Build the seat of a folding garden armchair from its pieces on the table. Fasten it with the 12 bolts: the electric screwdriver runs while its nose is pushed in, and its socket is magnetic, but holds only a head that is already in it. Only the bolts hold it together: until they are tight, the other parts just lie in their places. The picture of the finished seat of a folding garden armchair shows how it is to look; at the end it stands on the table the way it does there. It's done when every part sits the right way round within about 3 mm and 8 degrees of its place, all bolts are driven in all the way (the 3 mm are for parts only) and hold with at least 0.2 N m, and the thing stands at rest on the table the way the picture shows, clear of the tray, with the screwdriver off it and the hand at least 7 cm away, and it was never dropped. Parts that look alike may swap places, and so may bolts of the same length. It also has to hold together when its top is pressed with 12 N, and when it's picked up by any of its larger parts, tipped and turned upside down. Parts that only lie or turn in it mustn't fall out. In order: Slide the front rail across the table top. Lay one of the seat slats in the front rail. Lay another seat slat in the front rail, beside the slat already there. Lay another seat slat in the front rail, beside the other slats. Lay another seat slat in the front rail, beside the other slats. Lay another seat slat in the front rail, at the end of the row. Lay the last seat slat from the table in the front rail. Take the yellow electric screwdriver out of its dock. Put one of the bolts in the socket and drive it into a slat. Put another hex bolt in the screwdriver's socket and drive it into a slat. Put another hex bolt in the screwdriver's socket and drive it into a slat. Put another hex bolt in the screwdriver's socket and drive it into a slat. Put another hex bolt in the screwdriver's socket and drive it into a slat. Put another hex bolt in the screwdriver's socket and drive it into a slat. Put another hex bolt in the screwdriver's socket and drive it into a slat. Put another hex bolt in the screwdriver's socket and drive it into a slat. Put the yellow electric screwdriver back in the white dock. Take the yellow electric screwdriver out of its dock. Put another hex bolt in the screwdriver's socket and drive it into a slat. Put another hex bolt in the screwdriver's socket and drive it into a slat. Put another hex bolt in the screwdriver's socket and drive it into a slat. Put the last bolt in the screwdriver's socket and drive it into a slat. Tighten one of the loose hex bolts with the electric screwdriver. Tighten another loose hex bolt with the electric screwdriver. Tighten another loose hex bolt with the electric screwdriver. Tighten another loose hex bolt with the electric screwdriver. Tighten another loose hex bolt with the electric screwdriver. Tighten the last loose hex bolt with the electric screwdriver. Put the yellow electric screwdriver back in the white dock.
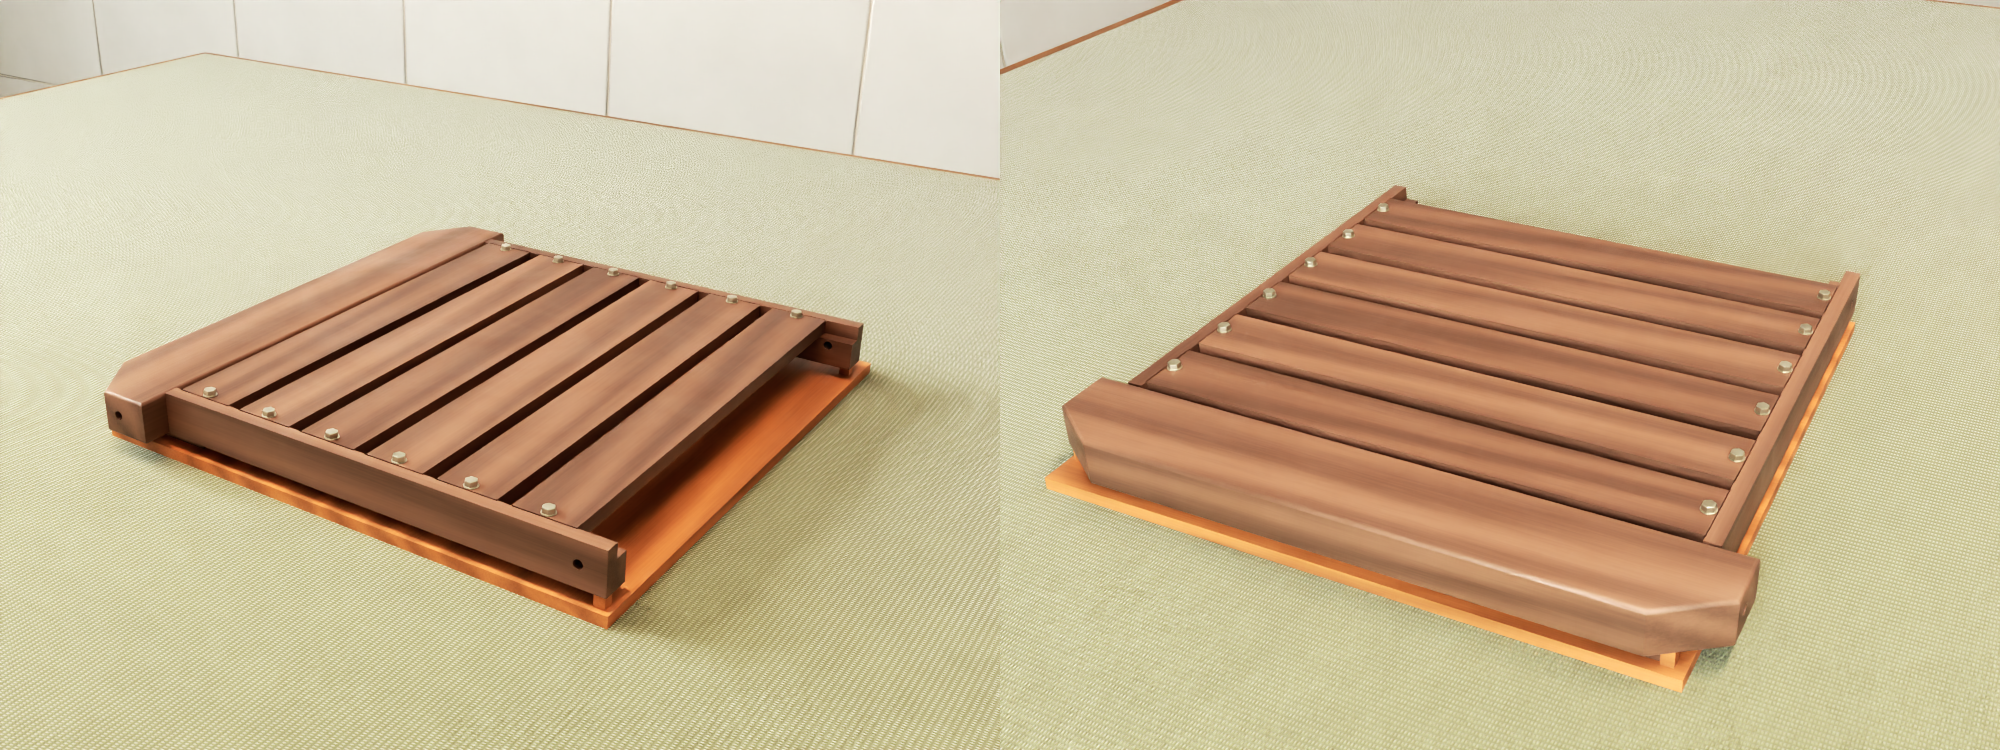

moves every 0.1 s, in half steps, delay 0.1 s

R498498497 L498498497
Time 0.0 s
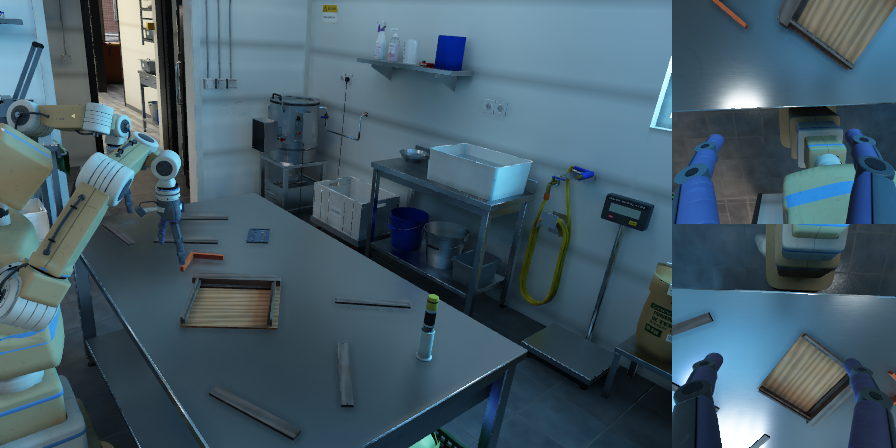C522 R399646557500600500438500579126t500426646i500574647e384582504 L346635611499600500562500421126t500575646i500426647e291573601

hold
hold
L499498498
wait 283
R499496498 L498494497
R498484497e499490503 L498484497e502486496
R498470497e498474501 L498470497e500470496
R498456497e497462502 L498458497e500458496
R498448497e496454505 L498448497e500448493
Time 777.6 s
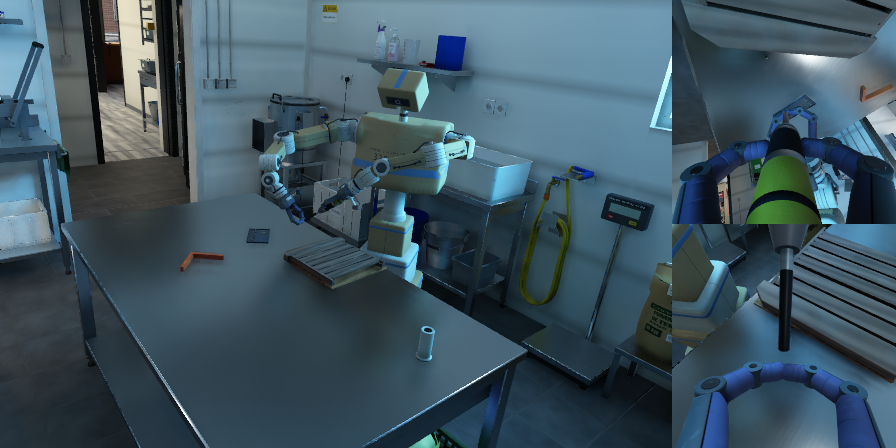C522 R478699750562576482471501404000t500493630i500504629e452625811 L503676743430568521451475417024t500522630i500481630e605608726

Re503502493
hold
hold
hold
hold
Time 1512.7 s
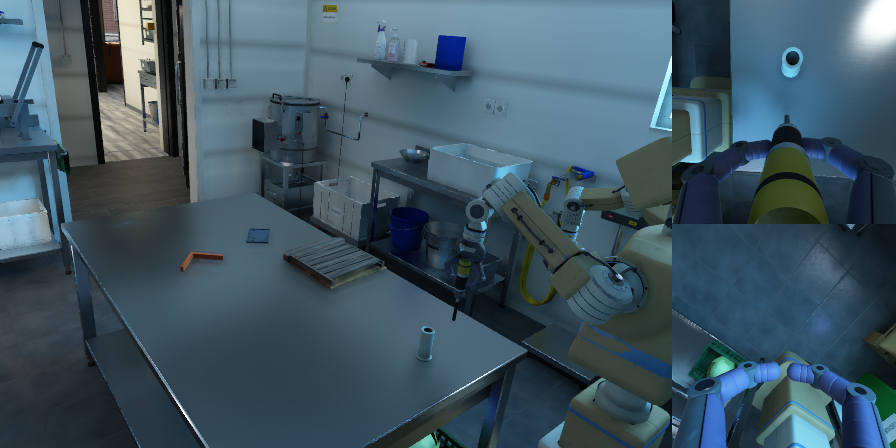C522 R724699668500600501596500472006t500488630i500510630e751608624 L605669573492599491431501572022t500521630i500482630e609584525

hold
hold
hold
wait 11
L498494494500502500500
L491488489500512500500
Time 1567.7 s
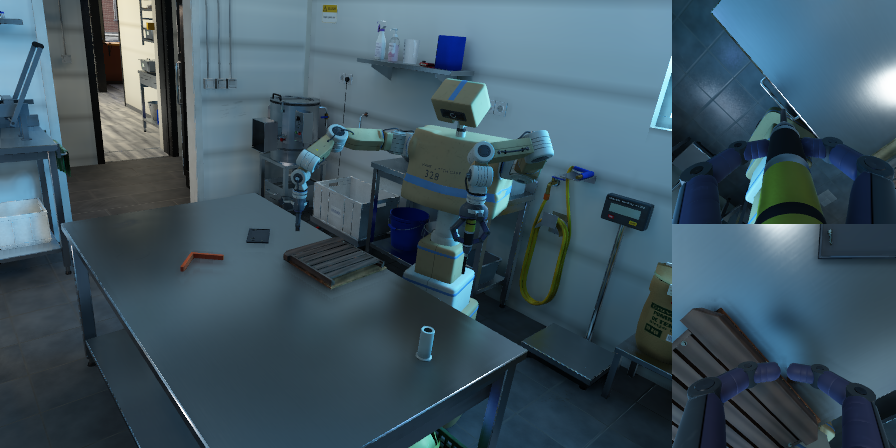C522 R473699734499600500496500600006t500488630i500510630e506608773 L622659634500600500400500499025t500522630i500480631e671578657

B481439531
B482442529
B482444527
B483447526
B485451524
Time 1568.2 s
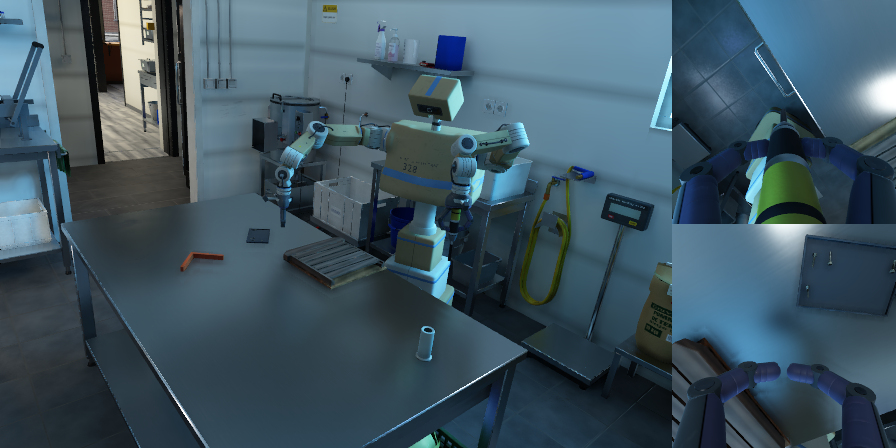C522 R456699741499600500485500599006t500488630i500510630e485608784 L616660658501600500401500488025t500522630i500480631e662578686

B486456522
B487462519
B489467517
B491473514
B493479511
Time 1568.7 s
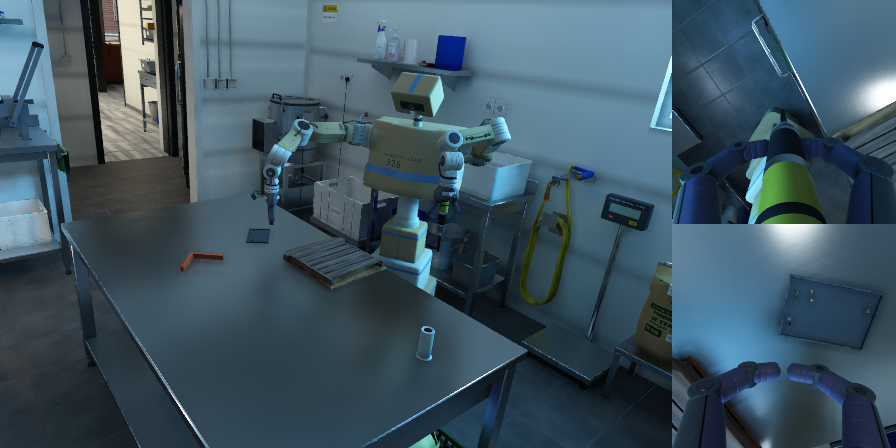C522 R444699746499600500478500597006t500488630i500510630e470607790 L609660675501600500402501481025t500522630i500480631e654578707

B495485507
B497491504
hold
hold
hold
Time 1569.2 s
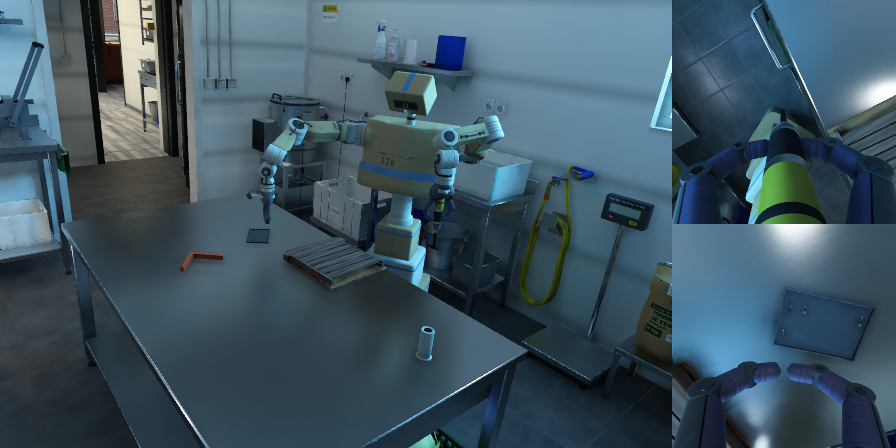C522 R440699747499600500475500597006t500488630i500510630e465607792 L607660680501600500402501478025t500522630i500480631e650578713

hold
hold
hold
hold
hold
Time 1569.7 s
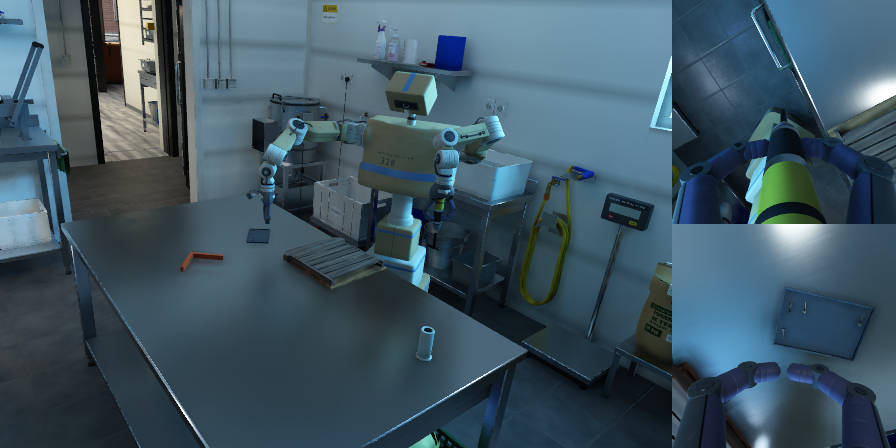C522 R440699747499600500475500597006t500488630i500510630e465608792 L607660680501600500402501478025t500522630i500480631e650578713

hold
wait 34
R499512503494496499500 L489496512500494504500
R497536502485492495500 L466498524502488511500e494498502
R493552504480490494500e482546531 L442502539506480517500
R492560505480490494500 L422504549510474522500
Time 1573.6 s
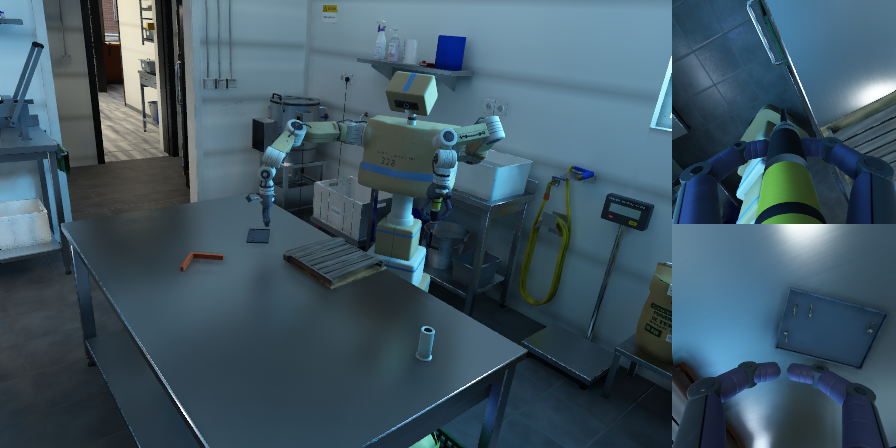C522 R439704747501600494472506596006t500488630i500510630e463610795 L602660683496600501404496473025t500522630i500480631e650578713

R493558504485492498500 L412504556511468524500
R499550503490494499500 L412506559513468525500
R503538501 L409506558514468526500e487548487
R504532502 L407508559517468527500
R504522502 L409510558519468526500
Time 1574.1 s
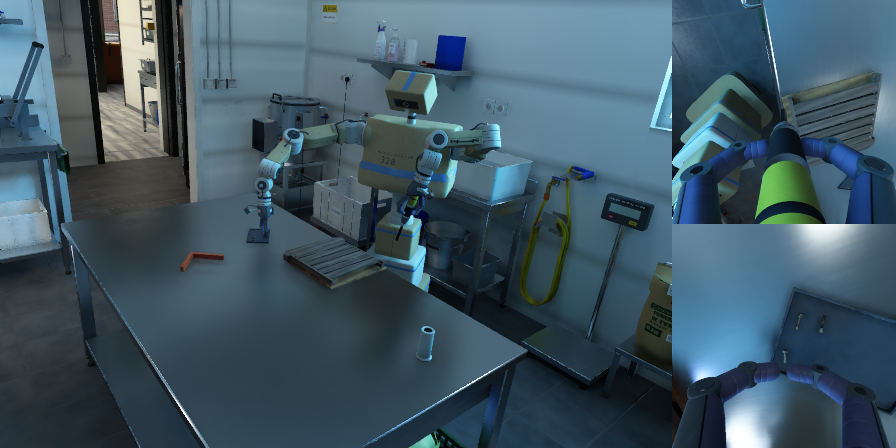C522 R438718747504599485467516593005t500488630i500510630e461620799 L578663698474596507418482446025t500522630i500480631e649584710

L406508557519470526500
L409510558521470525500
L411508557522470524500
L409508558522472524500
L406506557524472523500
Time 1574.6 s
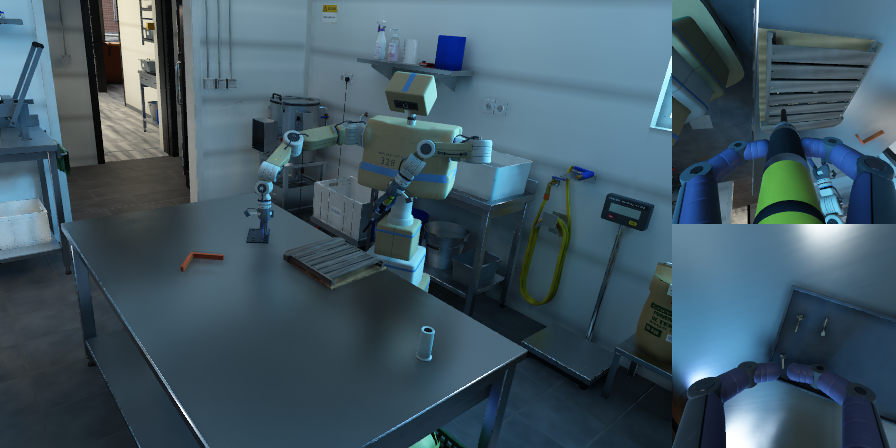C522 R438720747504599485467516593005t500488630i500510630e462623799 L553665713452586514440479423025t500522630i500480631e642597707

L407508559527472523500
L411510557527474523500
L414510555526476522500
L417508555525478520500e451552517
R504496502 L429506548522482517500
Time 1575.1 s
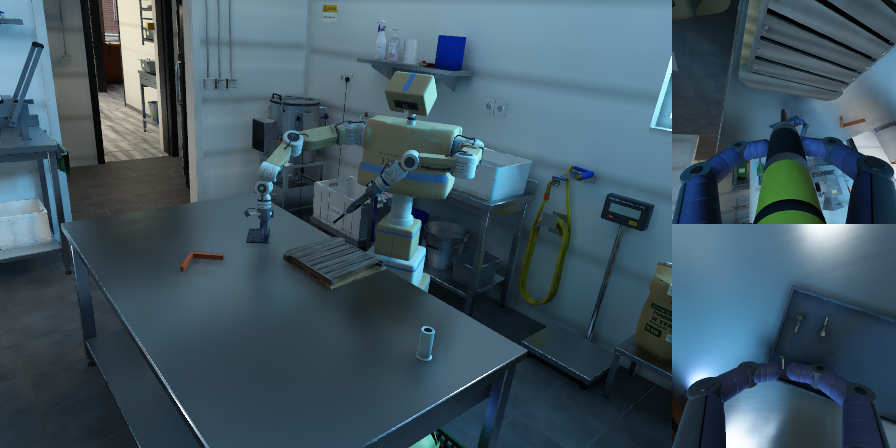C522 R438720747504599485467516593005t500488630i500510630e462623799 L528668728433572520463491408025t500522630i500480631e631611708

L449504535516488514500
L473500517508492509500
Li500531476
L503496501501500502500
R504496502
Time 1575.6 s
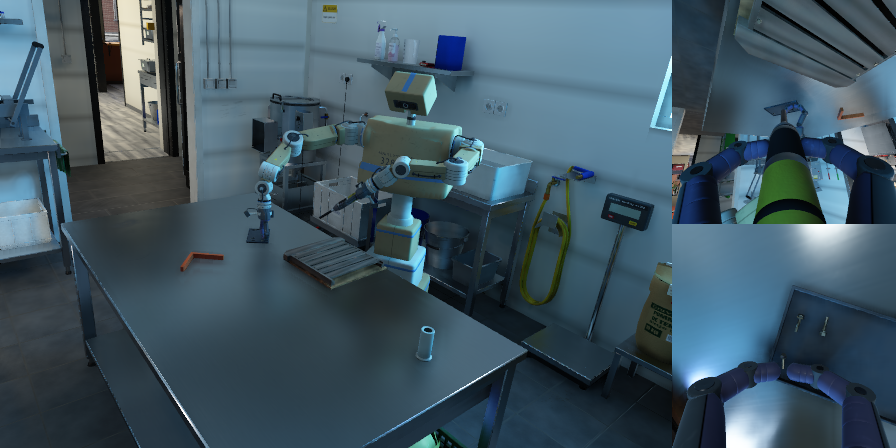C522 R438720747504599485467516593005t500488630i500510630e462622799 L518669734426564521471498404025t500522630i500480631e625619711

hold
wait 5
R502500503
R502502503
R502502503
R504502502
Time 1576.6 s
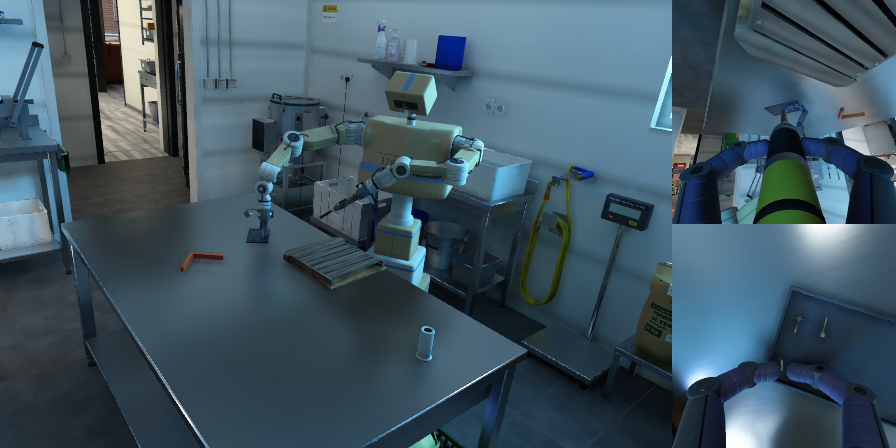C522 R438721747504599485467516593005t500488630i500510630e462623798 L518669734426564522471498404025t500522630i500480631e625619711

Ri500501501
Rt500504500i500497501
R503498505
Rt500504500i500497501
R503498505t500504500i500496501
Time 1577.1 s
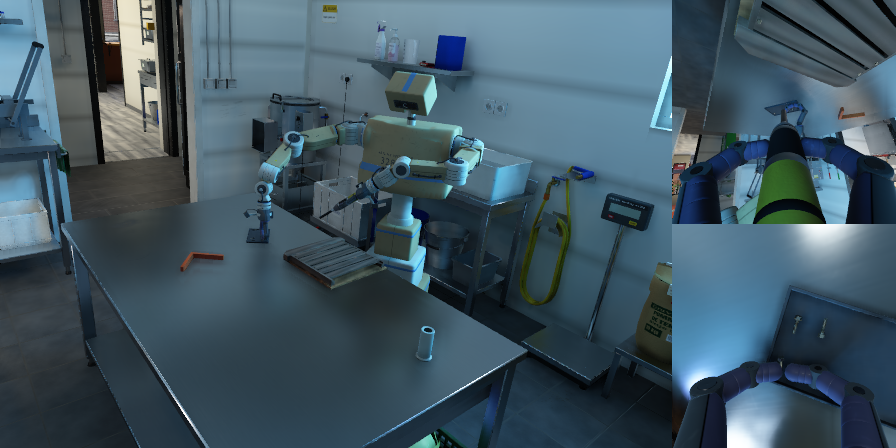C522 R438722747504599485467516593000t500491630i500508630e462623798 L518669734426564522471498404025t500522630i500480631e625619711

R502498506t500501499i500499500 Lt500480489
R502498506503500501500t500502498i500496498
R503498508506500501500
R503498508509500504500t500504498i500496498
R503498508512500504500
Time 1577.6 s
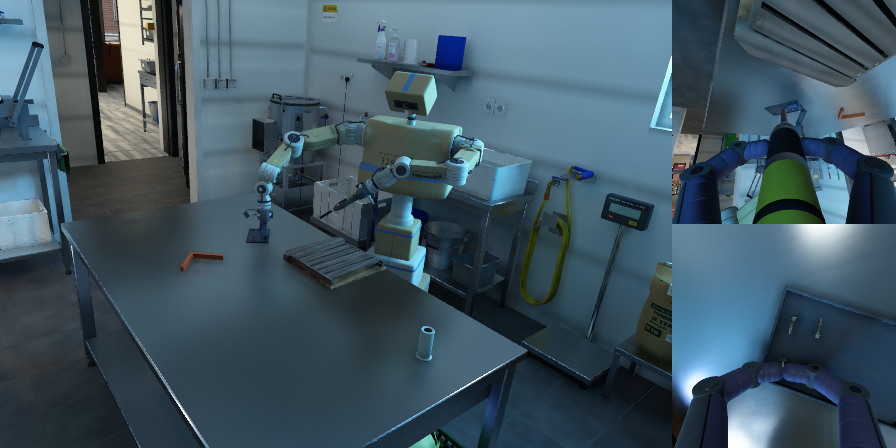C522 R437722748504599486467514593000t500492630i500506630e462623798 L518669734426564522471498404025t500522630i500480631e625619711

R503498508513500506500
R503498508513500506500
R503498508513500506500
R501498509512500504500t500502499i500497498
R503498508t500501500i500499500
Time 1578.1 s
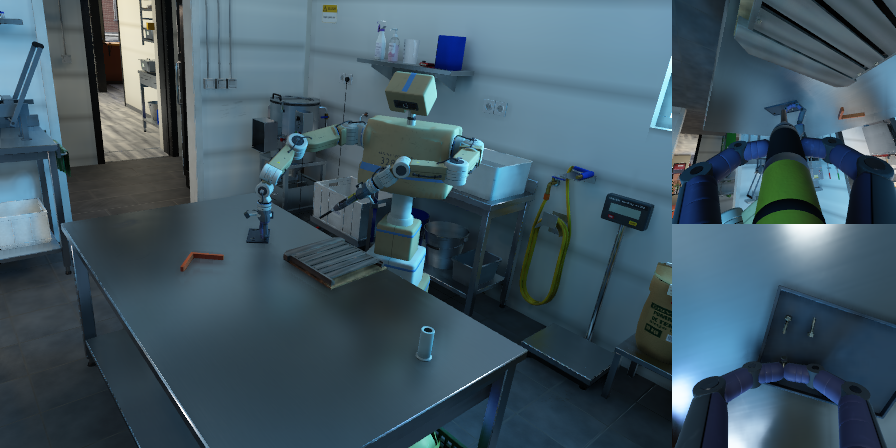C522 R437722749500600496467504594000t500492630i500506630e467624791 L518669734426564522471498404025t500522630i500480631e625619711

Rt500498500i500501500
Rt500497500i500503500
hold
hold
Rt500504501i500496501
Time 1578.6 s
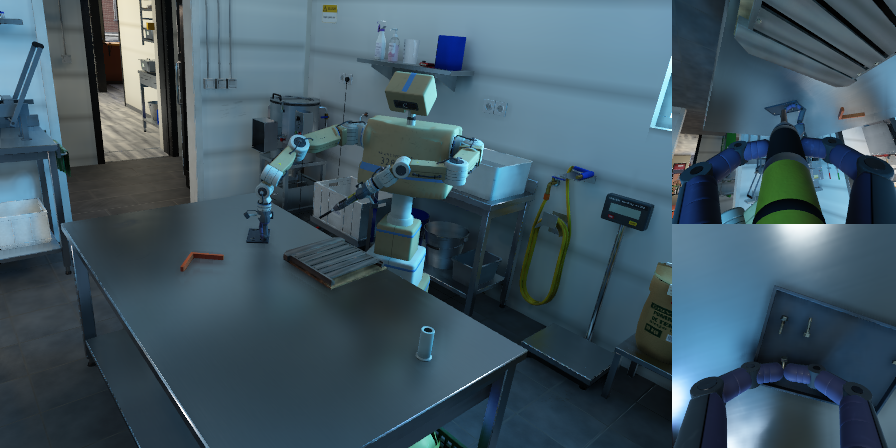C522 R436722750499600500467499594000t500491629i500508630e468625789 L518669734426564522471498404025t500522630i500480631e625619711

Ri500496501
hold
Rt500499499i500499499
Rt500501498i500496497
hold
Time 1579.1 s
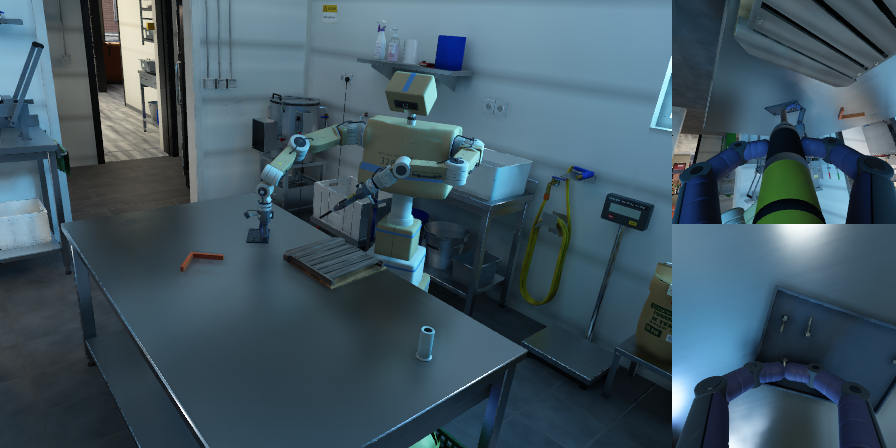C522 R437722750499600500467499594000t500493630i500507631e468624789 L518669734426564522471498404025t500522630i500480631e625619711

Rt500503499i500496498
hold
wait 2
R505496504
R505492504
R505486504
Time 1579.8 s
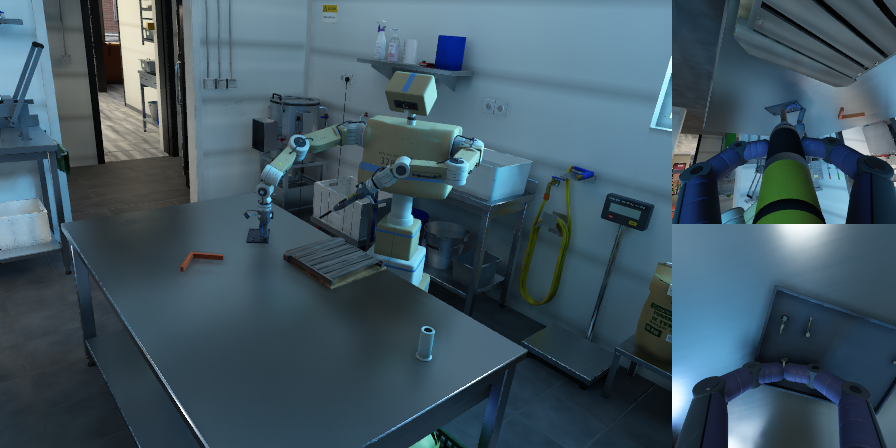C522 R437722750499600500467499594000t500493629i500507630e468625789 L518669734426564522471498404025t500522630i500480631e625619711

R505478504
R505474504
R505474504
R505480504
hold
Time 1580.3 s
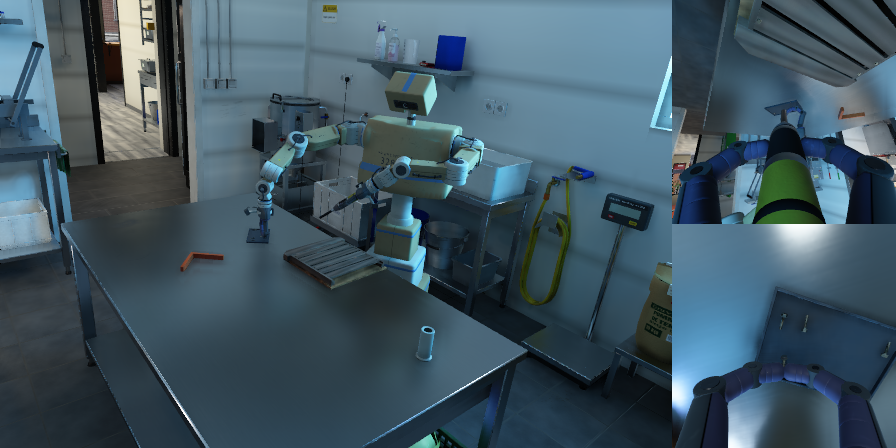C522 R437718750499600500467499594000t500493630i500507630e466621790 L518669734426564522471498404025t500522630i500480631e625619711

R505494504
hold
hold
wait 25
R507492503500508500500
R508486502499520498500
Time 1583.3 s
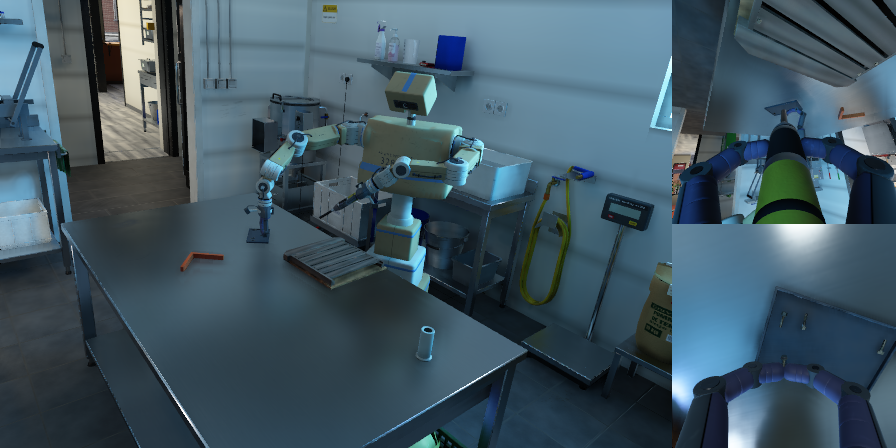C522 R437717750499600500467499594000t500493630i500507630e466620791 L518669734426564522471498404025t500522630i500480631e625619711

R511482502500530496500
R513480501498536494500
R515480502500538493500
R514480500500538493500
R514480500500538493500
